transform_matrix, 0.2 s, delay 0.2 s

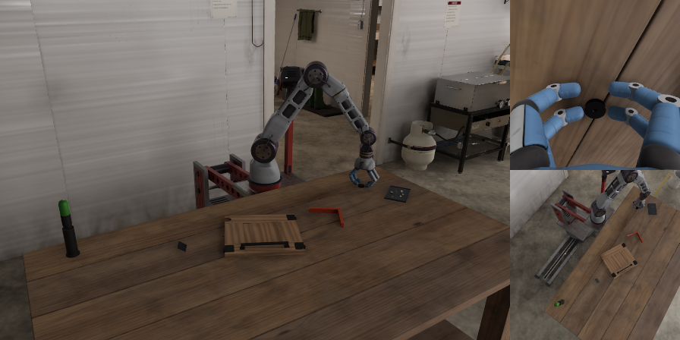R 621 377 1, 0 -1 -100, 91 42 0, 34, tips 18 -25 130, 18 25 129, -18 25 129, -18 -24 129. Base. Camera 2023 -1037 881, -80 46 -38, 50 87 0
matrix: -0.424 0.906 0.001 0.621 0.906 0.424 -0.005 0.377 -0.005 -0.001 -1.000 0.001; gripper: 0.034; thumb: 0.018 -0.025 0.130; index: 0.018 0.025 0.129; middle: -0.018 0.025 0.129; ring: -0.018 -0.024 0.129
base: 0.000 0.000 0.000

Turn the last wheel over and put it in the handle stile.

gripper: 0.022; thumb: 0.018 -0.019 0.129; index: 0.018 0.019 0.129; middle: -0.018 0.019 0.129; ring: -0.018 -0.019 0.129
